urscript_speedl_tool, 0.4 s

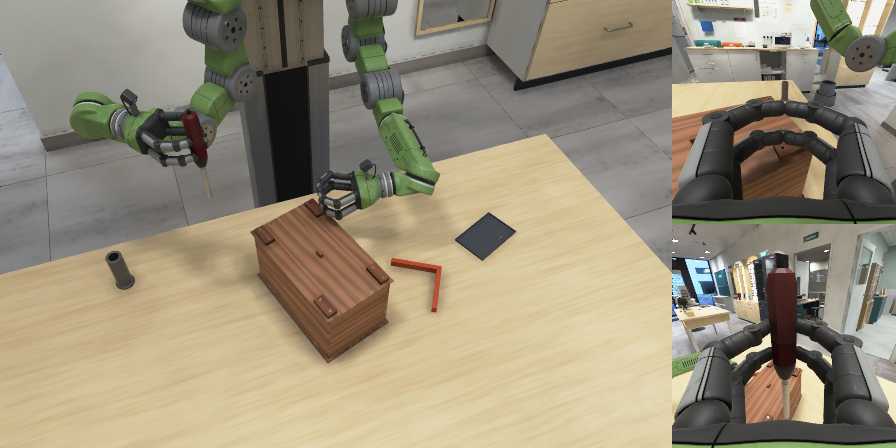R -266 731 822, 90 -8 -42, -42 2 -91, 20, tips 19 -18 145, 18 17 145, -18 18 146, -18 -18 145. L -41 990 923, -98 9 -17, -17 0 99, 0, tips 18 7 130, 18 -6 130, -18 -7 129, -18 7 129. Base. Camera 1988, 0 76 65, 100 0 0

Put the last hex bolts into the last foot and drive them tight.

speedl(in_tool([0.000, 0.000, 0.000, 0.00, 0.00, 0.00]), a=5) # right
rq_move(246) # right
set_thumb([0.000, 0.000, 0.000]) # right
set_index([0.000, 0.000, 0.000]) # right
set_middle([0.000, 0.000, 0.002]) # right
set_ring([0.000, 0.000, 0.000]) # right
speedl(in_tool([-0.003, 0.000, 0.009, -0.01, 0.03, 0.01]), a=5) # left
rq_move(255) # left
set_thumb([0.000, 0.000, 0.000]) # left
set_index([0.000, 0.000, 0.000]) # left
set_middle([0.000, 0.000, 0.000]) # left
set_ring([0.000, 0.000, 0.000]) # left
set_base([0.000, 0.000, 0.000])
